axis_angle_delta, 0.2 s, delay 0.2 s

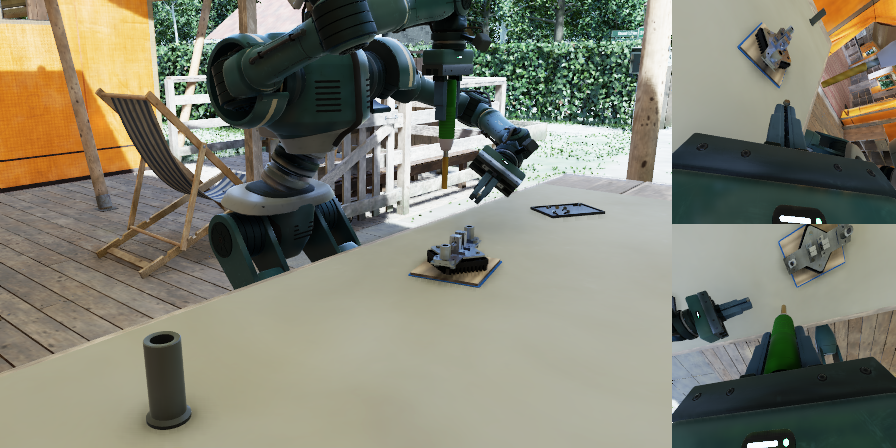R 349 42 269, 0 0 -100, 0 -100 0, 31. L 374 137 91, 3 -90 -43, -75 -30 59, 3. Base. Camera 1005 -1003 379, -65 71 -26, 74 67 -1

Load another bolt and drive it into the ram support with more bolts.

right position: 0.0 0.0 0.1; gripper: 0.0
left position: -1.8 -5.7 0.3; rotation: -0.29 -0.91 -0.31 34.9; gripper: 0.0
base: 0.0 0.0 0.0
